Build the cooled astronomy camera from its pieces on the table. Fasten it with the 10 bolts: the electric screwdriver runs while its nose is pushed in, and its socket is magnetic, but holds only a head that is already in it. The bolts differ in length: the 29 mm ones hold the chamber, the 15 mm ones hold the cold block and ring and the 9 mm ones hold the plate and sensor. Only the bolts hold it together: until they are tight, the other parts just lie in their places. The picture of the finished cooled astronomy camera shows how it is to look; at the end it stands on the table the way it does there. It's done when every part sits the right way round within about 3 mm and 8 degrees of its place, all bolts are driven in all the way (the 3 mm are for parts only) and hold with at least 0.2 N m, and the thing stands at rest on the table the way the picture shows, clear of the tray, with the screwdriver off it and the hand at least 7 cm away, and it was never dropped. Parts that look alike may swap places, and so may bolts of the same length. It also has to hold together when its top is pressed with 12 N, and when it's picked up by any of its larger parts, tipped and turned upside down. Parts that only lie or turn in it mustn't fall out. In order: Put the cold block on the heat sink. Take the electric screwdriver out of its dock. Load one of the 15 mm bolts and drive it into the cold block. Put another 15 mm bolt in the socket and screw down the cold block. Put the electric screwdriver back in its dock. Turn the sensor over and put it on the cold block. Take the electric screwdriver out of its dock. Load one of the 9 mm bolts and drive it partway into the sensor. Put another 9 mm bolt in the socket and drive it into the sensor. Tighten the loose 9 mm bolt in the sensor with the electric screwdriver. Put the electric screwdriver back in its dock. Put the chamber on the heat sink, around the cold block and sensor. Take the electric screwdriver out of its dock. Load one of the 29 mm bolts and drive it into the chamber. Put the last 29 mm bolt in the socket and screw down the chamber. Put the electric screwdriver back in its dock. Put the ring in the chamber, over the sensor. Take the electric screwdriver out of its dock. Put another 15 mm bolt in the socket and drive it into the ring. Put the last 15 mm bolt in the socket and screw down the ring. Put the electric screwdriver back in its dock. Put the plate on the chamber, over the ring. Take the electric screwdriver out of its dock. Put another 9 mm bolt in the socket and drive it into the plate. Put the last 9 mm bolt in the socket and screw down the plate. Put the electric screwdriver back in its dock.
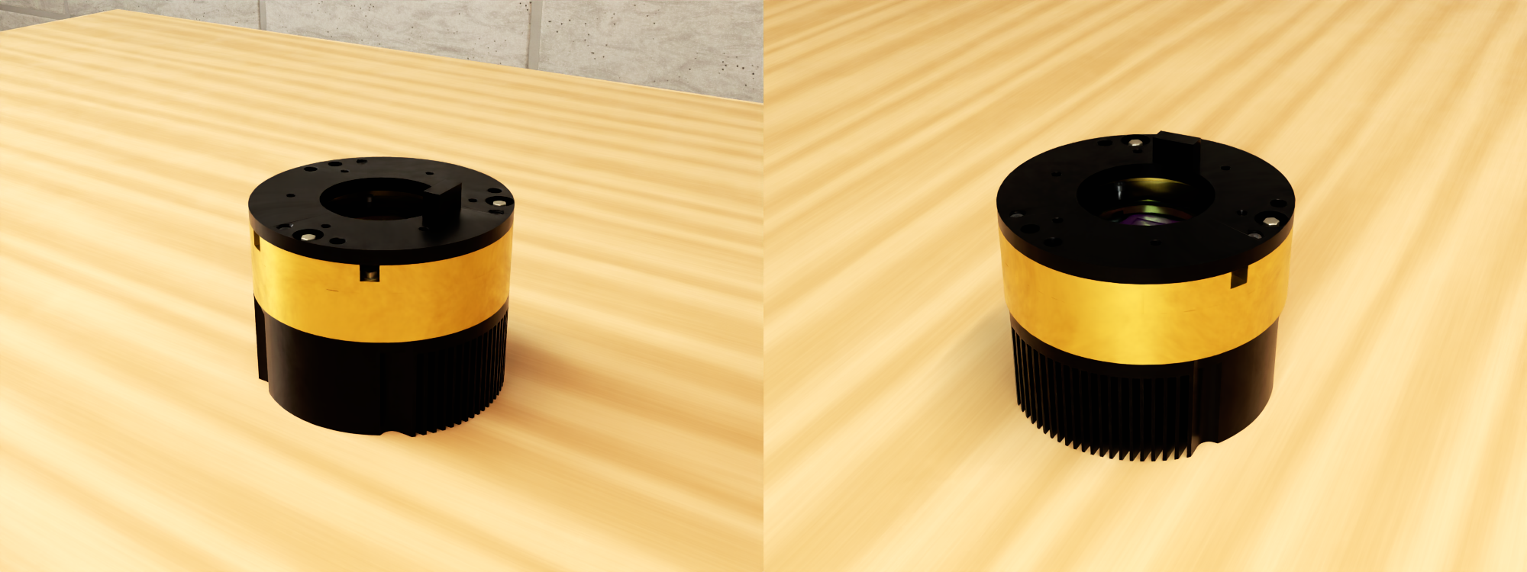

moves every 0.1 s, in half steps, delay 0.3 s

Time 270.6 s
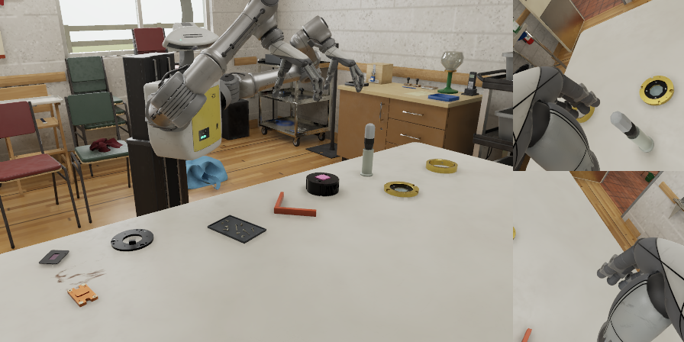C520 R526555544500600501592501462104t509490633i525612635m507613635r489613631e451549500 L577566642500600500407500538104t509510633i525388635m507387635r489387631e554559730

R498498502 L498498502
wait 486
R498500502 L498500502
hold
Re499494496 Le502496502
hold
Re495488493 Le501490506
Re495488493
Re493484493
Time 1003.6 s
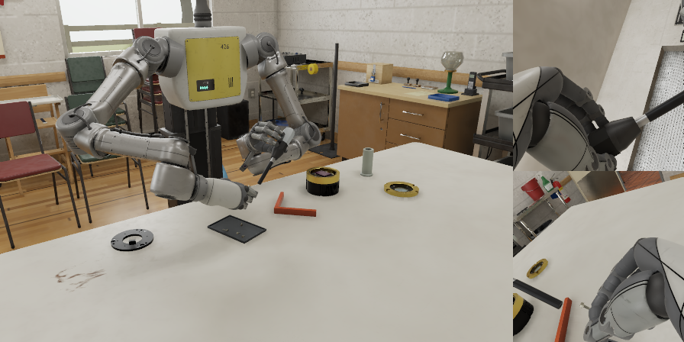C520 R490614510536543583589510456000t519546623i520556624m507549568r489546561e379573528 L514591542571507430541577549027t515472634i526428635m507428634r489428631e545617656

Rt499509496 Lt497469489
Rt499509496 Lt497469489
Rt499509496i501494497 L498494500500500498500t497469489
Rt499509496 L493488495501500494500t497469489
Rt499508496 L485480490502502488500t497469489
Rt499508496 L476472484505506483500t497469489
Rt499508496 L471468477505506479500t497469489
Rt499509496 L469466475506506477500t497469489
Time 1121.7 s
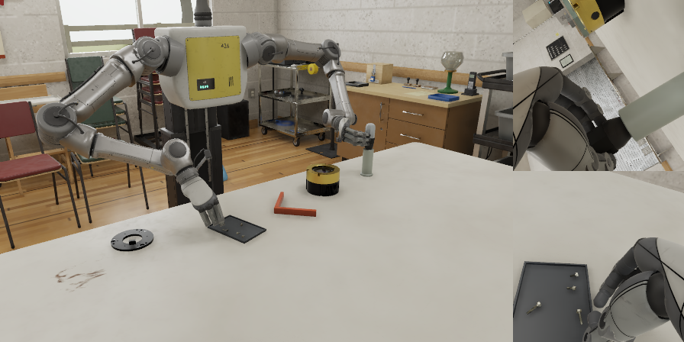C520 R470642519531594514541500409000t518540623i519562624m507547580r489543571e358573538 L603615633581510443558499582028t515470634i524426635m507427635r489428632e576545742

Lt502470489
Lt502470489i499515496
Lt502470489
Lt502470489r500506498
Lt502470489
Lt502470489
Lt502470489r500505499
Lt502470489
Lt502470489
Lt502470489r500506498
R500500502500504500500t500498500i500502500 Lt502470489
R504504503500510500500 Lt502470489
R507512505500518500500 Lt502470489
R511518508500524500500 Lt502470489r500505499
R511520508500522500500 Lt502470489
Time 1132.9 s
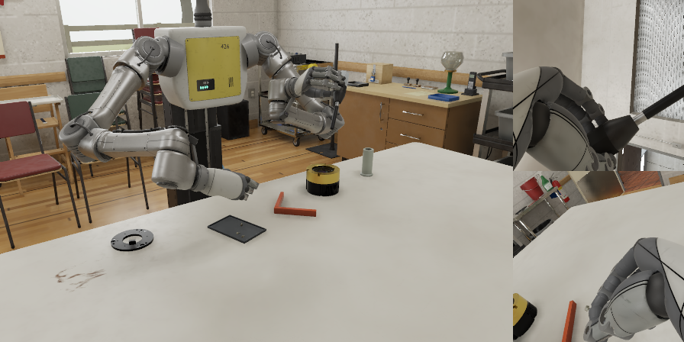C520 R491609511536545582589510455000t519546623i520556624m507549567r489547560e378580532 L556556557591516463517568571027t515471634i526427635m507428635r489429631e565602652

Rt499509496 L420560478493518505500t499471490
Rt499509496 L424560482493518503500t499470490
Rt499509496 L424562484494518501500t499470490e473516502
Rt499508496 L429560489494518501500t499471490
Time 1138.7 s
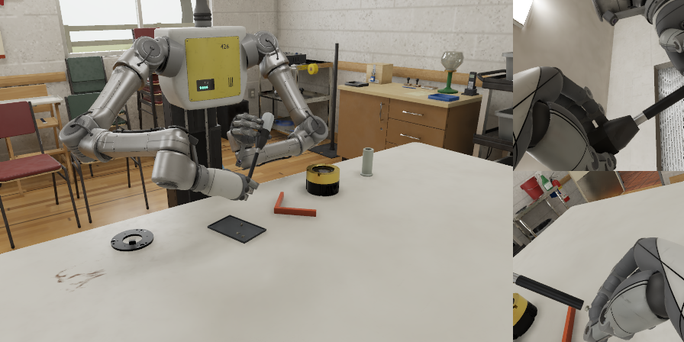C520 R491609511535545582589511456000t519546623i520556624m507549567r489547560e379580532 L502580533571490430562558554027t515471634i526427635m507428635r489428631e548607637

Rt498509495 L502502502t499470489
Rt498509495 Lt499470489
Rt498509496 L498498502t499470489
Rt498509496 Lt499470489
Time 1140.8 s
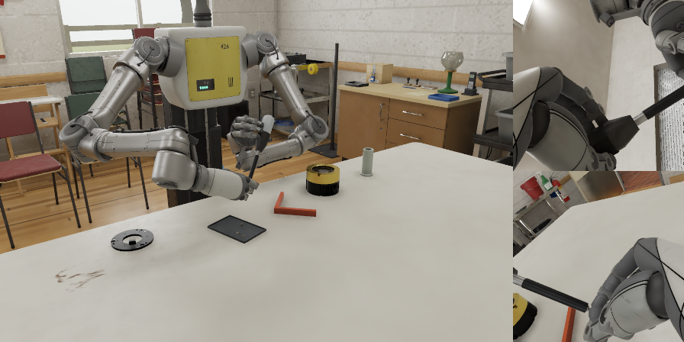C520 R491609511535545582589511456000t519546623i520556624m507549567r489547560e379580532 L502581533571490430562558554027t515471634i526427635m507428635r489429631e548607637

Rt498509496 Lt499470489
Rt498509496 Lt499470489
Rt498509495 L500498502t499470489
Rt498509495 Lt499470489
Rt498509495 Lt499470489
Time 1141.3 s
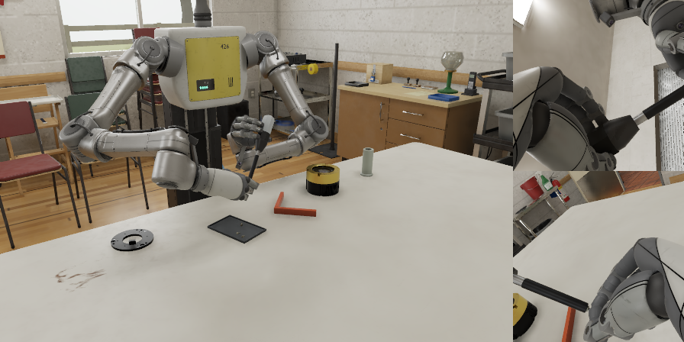C520 R491609511535545582589511456000t519546623i520556624m507549567r489547560e379580532 L502582533571490430562558554027t515471634i526427635m507428635r489429631e548607637

Rt498509495 L502498502t499470489
Rt498509495 Lt499470489
Rt498509495 Lt499470489
Rt498509495 Lt499470489
Rt498509495 Lt499470489
Rt498509495 Lt499470489m500508497
Rt498509495 Lt499470489
Rt498509495 Lt499470489
Rt498509495 Lt499470489
Rt498509495 Lt500470489
Rt498509495 Lt500470489
Rt498509495 Lt500470489
Rt498509495 Lt500470489
Rt498509495 Lt500470489
Rt498508496i501495497 Lt500470489
Rt499507497i501496498 Lt500470489
Rt499506497 Lt500470489
Rt499505498i501497499m500500501r500499501 Lt500470489
Rt499505498m500499502 Lt500470489
Rt499505498i500498499m500499503r500499502 Lt500470489
Rt499504498r500499502 Lt500470489
Rt499504498m500500502r500499502 Lt500470489
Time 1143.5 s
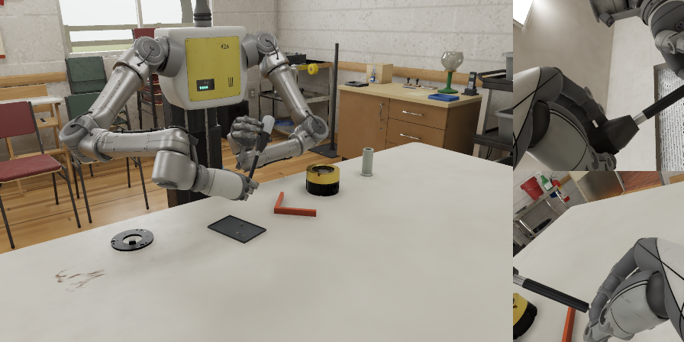C520 R491609511535545582589511456000t519545622i520556624m507549568r489546561e379580532 L502582532571490430562558554027t515471634i526427635m507428635r489429631e548607637

Rt499504498m500500502r500499502 Lt500470489
Rt499504498 Lt500470489
Rt499504498m500500502 L499496504t500470489
Rt499504498r500500501 L501494506t500470489
Rt499503498 L503490509t500470489
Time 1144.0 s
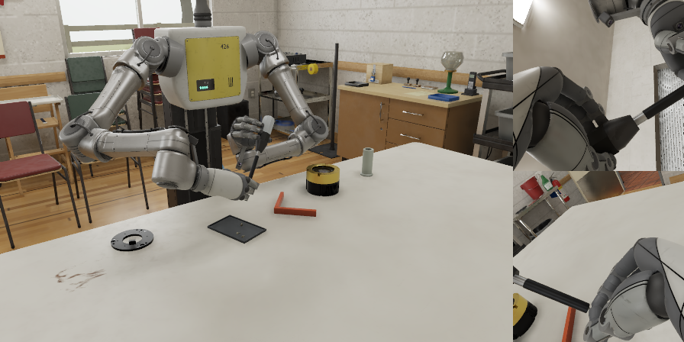C520 R491609511535545582589511456000t519545622i520556624m507548571r489545564e379580532 L502582532571490430562558554027t515471634i526427635m507428635r489429631e548607637

Rt499503498 L505488509t500470489i497515496
Rt499504498 L505490509t500470489
Rt499504498 L503492509t500470489
L501494506t500470489
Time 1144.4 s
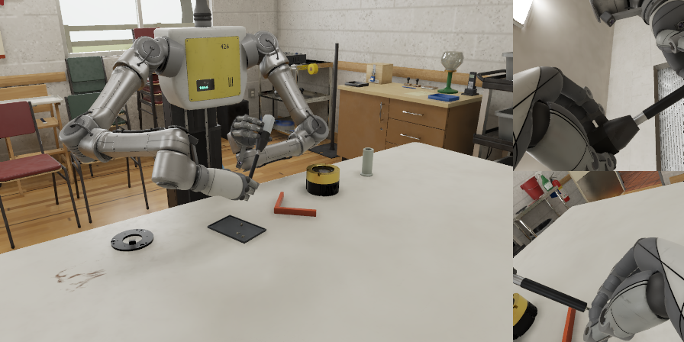C520 R491609511535545582589511456000t519545623i520557624m507547573r489545565e379580532 L502581533571490430562558554027t515471634i526427635m507428635r489429631e549607637

Rt500502500m500500501 Lt500470489
Lt500470489
Lt500470489
Lt500470489
Lt500470489
Lt500470489
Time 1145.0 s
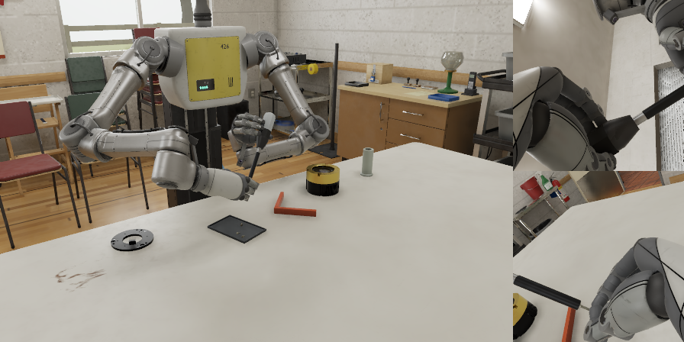C520 R491609511535545582589511456000t519546622i520556624m507547573r489545565e379580532 L503580534571490430562558554027t515471634i525427635m507428635r489428631e549607638

Lt500470489
Lt500470489
Lt500470489
Lt500470489
Lt500470489
Lt500470489
Lt500470489i499515496
Lt500470489
Lt499470489
Lt499470489
Lt499470489
Lt499470489
Lt499470489
Lt499470489r500504499
Lt499470489
Lt499470489m499508497
Lt499470489
Lt499470489
Lt499470489
Rt500502499r500500501 Lt499470489
Rt500500499i500499499m500500502r500500502 L505494507t499470489
Rt499496500i499503500m500499504r500499504 L510492516500502498500t499470489
Rt499493500i499505500m499500506r500499505 L522494530501508492500t499470489
Rm499500505r500499505 L536496544504512488500t499470489
L554500557508516485500t499470489e593456563
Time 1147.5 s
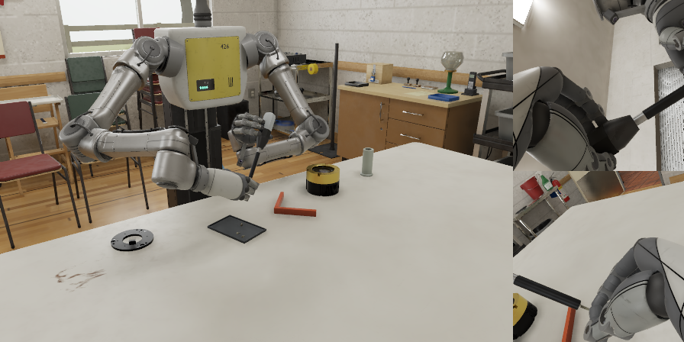C520 R491609511535545582589511456000t519546622i520557623m507547574r489545566e379580532 L503580534570490430562558554027t515471634i525427635m507428635r489428631e551607639

R503498507i500501500 L564504569513518482500t499470489
R512504514500496500500 L570506573518518478500t499470489e608426589
R525510524500494500500 L571506576522514477500t499470489
R541516537500490500500 L571506576523508479500t499470489e583416592
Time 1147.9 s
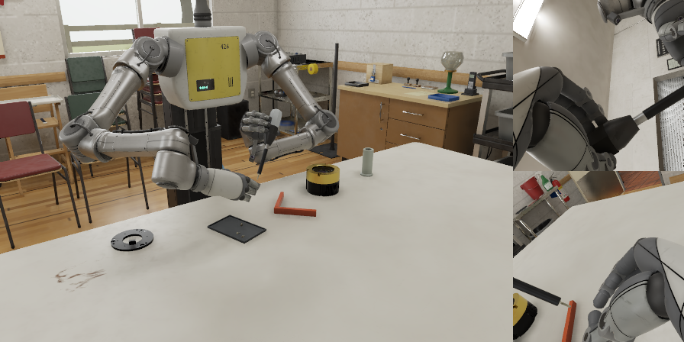C520 R491609511535545582589511456000t518540622i519561624m507547580r489543571e379580532 L511580544562488422572549550027t515470634i525427635m507428635r489428631e569598652

R555522551500486500500 L571506576525502480500t499470489
R567526565500482498500e567520498 L570506573527496482500t499470489e552418583
R574530572500482498500 L566506571527490484500t499470489
R576532572500482500500 L564504571527482484500t499470489
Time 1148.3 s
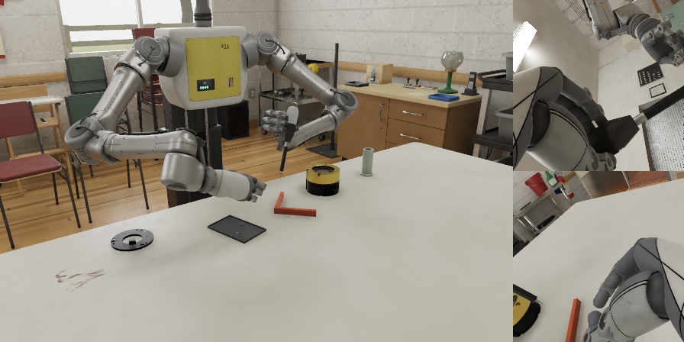C520 R498612517531544584591511461000t518539622i519562624m506547580r489543572e386584532 L526582559553492416582528549027t515470634i525427635m507427635r489428631e587581673

R574534572500482500500 L562506568528478486500t499470489e521442560
R574534572500480500500 L553512561524478490500t499471489
R574534570500482500500 L545516547517480493500t499471489
R569528565500484500500 L531520533513484496500t499471489
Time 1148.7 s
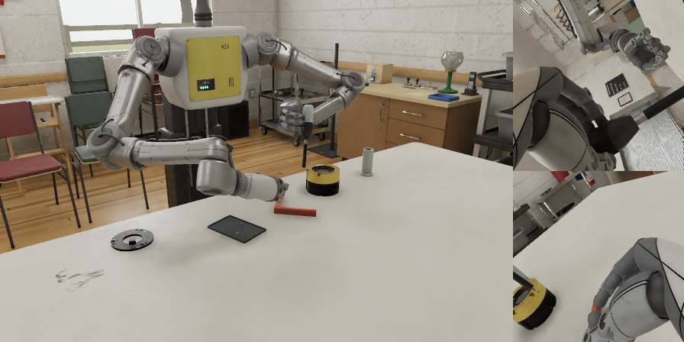C520 R513619532519543588596511474000t518539622i519562624m506547580r489543572e402589533 L540584574560503420580507560027t515470634i525427635m507427635r489428631e593567688

R558522556500486498500 L517518521509490497500t499471489i498516495
R542516541498488498500 L502516510t499471489e500502500
R526510526498492500500 L497510504t499471489
R510504512 L496504499t499471490
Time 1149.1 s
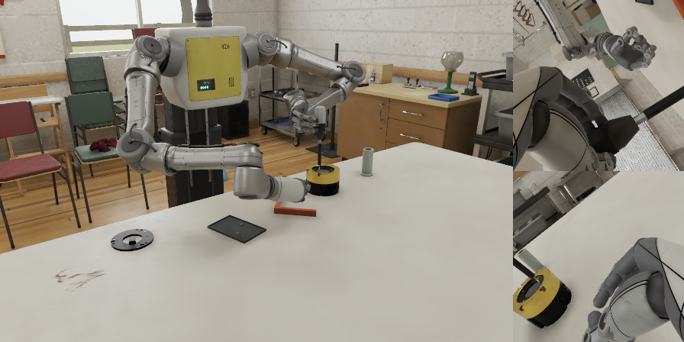C520 R528626546507542590599511488000t518539622i519562624m506547580r489543572e420592537 L549588584569509428572496569027t515470634i525427635m507427635r489428631e593563695

R501500504 Lt498471490i499516495
Lt498471490
Lt498471489
Lt498471489
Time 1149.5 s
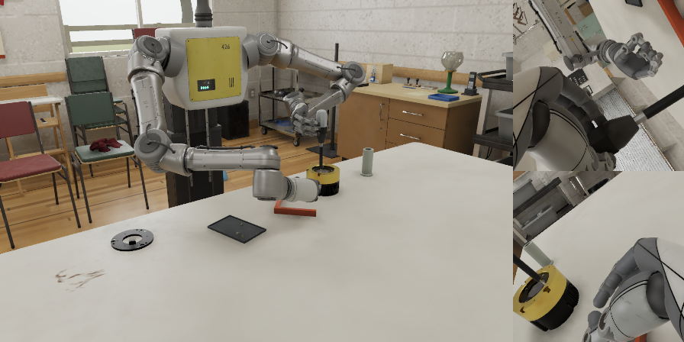C520 R533628551502543590599510493000t518539622i519562624m506547580r489543572e426592538 L550591584570510429571495570027t515470634i525427635m507427635r489428631e593564694

Lt498471489i498515495
Lt498471489
Lt498471489
Lt498471489
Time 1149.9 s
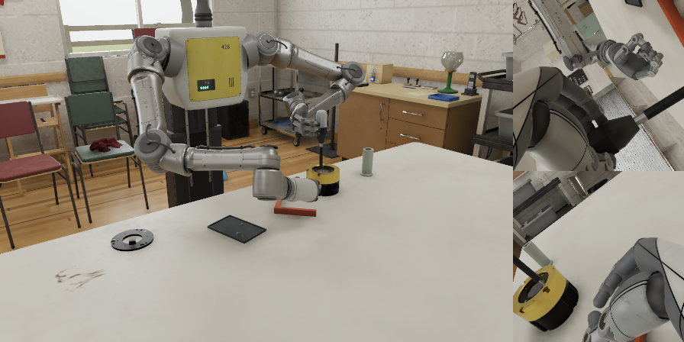C520 R533628551502543590599510493000t518539622i519562624m506547580r489543572e425592538 L550590584570510429571495570027t515470634i525427635m507427635r489428631e593564694

Lt498471489
Lt498471490
Lt498471490
Lt498471490
Lt498471489
Lt498471489
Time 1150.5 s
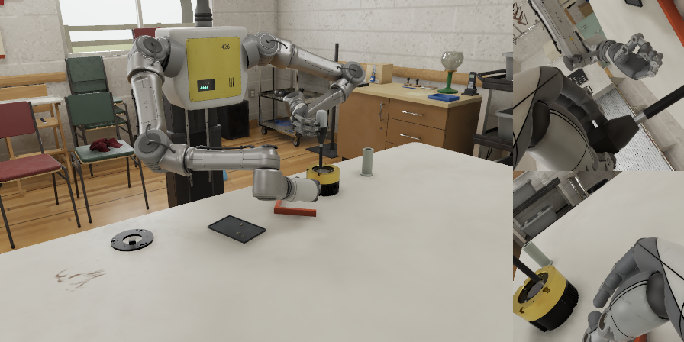C520 R533628551502543590599510492000t518539622i519562624m506547580r489543572e425592538 L550590584570510429571495570027t515470634i525427635m507427635r489428631e593564694

Lt498471489
Lt498471489
Lt498471490
Lt498471490
Lt498471490
Lt498471489
Lt498471489
Lt498471489
Lt498471490
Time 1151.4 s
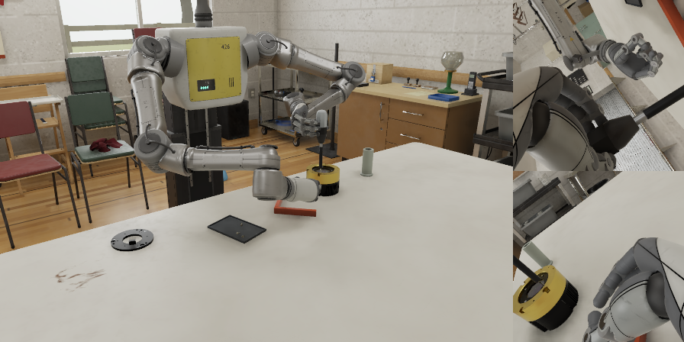C520 R533628551502543590599510492000t518539622i519562624m506547580r489543572e425592538 L550590584570510429571495570027t515470634i525427635m507427635r489428631e593564694

Lt498471490
Lt498471490
Lt498471490
Lt498471489
Lt498471489
Lt498471489
Lt498471490
Lt497471490
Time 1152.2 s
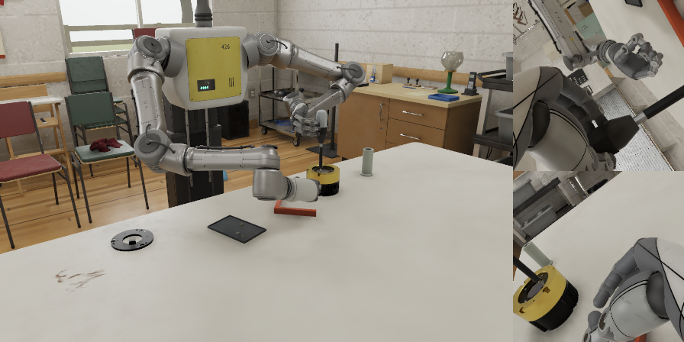C520 R533628551502543590599510492000t518539622i519562624m506547580r489543572e425592538 L550590584570510429571495570027t515470634i525427635m507427635r489428631e593564694

Lt497471490
Lt497471490
Lt497471490
Lt497471489
Lt497471489
Lt497471489
Lt497471490
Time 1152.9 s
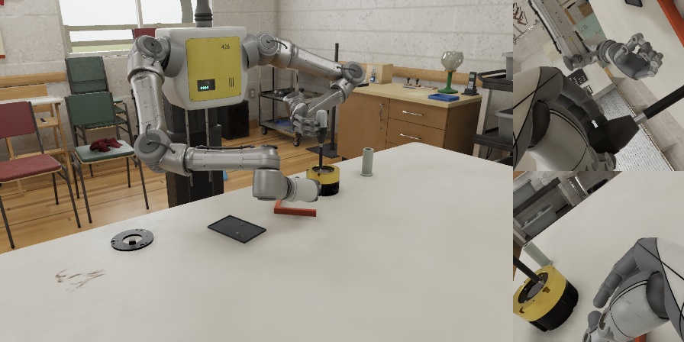C520 R533628551502543590599510492000t518539622i519562624m506547580r489543572e425592538 L550590584570510429571495570027t515470634i525427635m507427635r489428631e593564694

L496500501t497471490
L494502501502500500500t497471490
L494504499504500503500t497471490
L494506499t497471490
L496506499t497471489
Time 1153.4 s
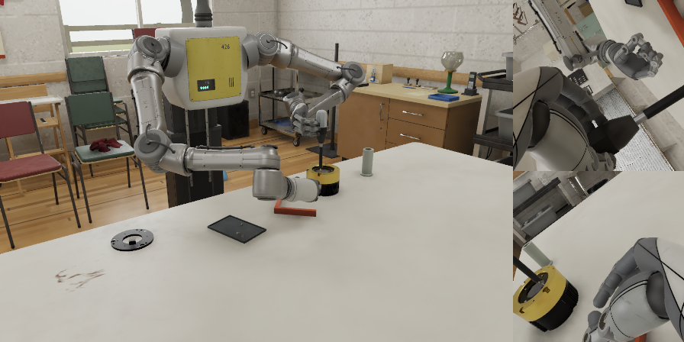C520 R533628551502543590599510492000t518539622i519562624m506547580r489543572e425592538 L550591584570510429571495570027t515470634i525427635m507427635r489428631e593564694

L496502501t497471489
Lt497471490
L496498501t497471490
Lt497471490
